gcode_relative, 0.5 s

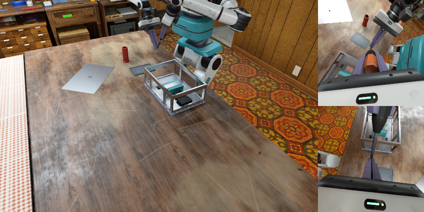R 392 41 922, 8 55 -83, 98 -18 -2, 2. L 411 130 1040, -12 -52 -85, -83 -42 37, 34. Base. Camera 1174 1041 1522, -48 -59 -65, -78 63 0

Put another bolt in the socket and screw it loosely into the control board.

T1 G91 G1 X-0.3 Y0.9 Z-1.5 A0.0 B0.0 C0.0 S16.8
T2 G91 G1 X0.3 Y0.6 Z0.4 A0.0 B0.0 C0.0 S23.8
